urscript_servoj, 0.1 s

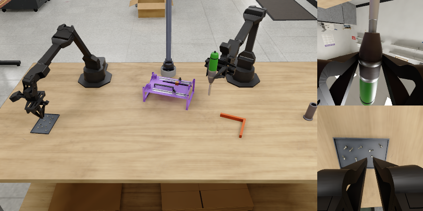R joints -21 27 81 0 71 69, 508 -643 74, 2 0 -100, 100 -1 2, 11. L joints 36 -5 126 1 -32 0, 461 185 282, 82 -58 2, 58 82 -1, 36. Camera 1519 -42 956, -78 -1 -63, -1 100 -1
servoj([-0.3709, 0.4723, 1.4052, 0.0061, 1.2428, 1.2111]) # right
rq_move(213) # right
servoj([0.6209, -0.0937, 2.2044, 0.0118, -0.5602, -0.0052]) # left
rq_move(114) # left

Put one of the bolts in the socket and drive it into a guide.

servoj([-0.4264, 0.4976, 1.3983, -0.0013, 1.2429, 1.1496]) # right
servoj([0.7154, -0.0928, 2.1931, 0.0118, -0.5465, -0.0059]) # left
rq_move(153) # left
